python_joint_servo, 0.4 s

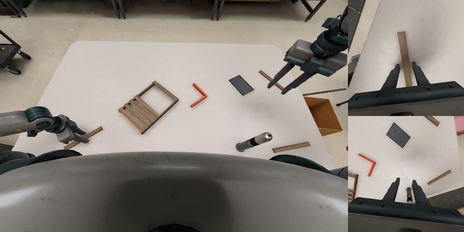R joints 79 76 -71 128 -87 98 82, 438 -405 292, 0 0 -100, -51 -86 0, 44. L joints 38 90 -86 125 -122 52 -8, 290 506 13, 0 0 -100, 80 60 0, 44. Torso joints 760. Base. Camera 114 2 702, 42 1 -91, 2 -100 0
right.servo_j([1.386, 1.324, -1.241, 2.233, -1.513, 1.716, 1.439])
right.gripper.move(0.044)
left.servo_j([0.658, 1.577, -1.493, 2.174, -2.125, 0.911, -0.137])
left.gripper.move(0.044)
torso.move(0.760)
base.move(0.000, 0.000, 0.000)

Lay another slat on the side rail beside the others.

left.servo_j([0.656, 1.578, -1.494, 2.173, -2.132, 0.904, -0.133])
left.gripper.move(0.017)
